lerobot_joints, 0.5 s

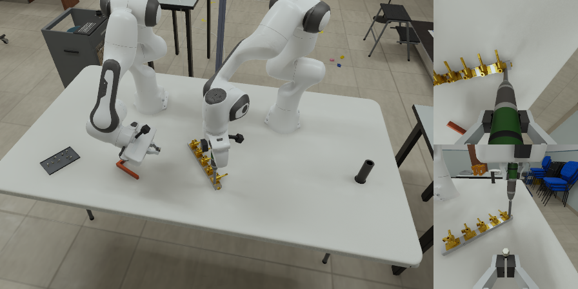R joints 39 20 -34 139 92 81 25, 500 -155 155, 0 95 -32, 100 1 2, 3. L joints 4 9 26 130 -6 43 -30, 519 89 203, 0 1 -100, 90 43 0, 31. Camera 1295 226 1075, -69 -12 -72, -19 98 2
{"right_j1.pos": 38.6, "right_j2.pos": 20.1, "right_j3.pos": -34.4, "right_j4.pos": 139.0, "right_j5.pos": 92.2, "right_j6.pos": 80.8, "right_j7.pos": 24.7, "right_grip.pos": 3, "left_j1.pos": 4.4, "left_j2.pos": 8.6, "left_j3.pos": 26.3, "left_j4.pos": 129.5, "left_j5.pos": -5.8, "left_j6.pos": 43.1, "left_j7.pos": -29.5, "left_grip.pos": 39}

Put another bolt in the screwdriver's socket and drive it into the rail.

{"right_j1.pos": 38.5, "right_j2.pos": 20.3, "right_j3.pos": -34.1, "right_j4.pos": 138.8, "right_j5.pos": 92.6, "right_j6.pos": 81.2, "right_j7.pos": 25.3, "right_grip.pos": 0, "left_j1.pos": 4.5, "left_j2.pos": 8.7, "left_j3.pos": 26.2, "left_j4.pos": 130.1, "left_j5.pos": -6.2, "left_j6.pos": 42.0, "left_j7.pos": -29.1, "left_grip.pos": 0}
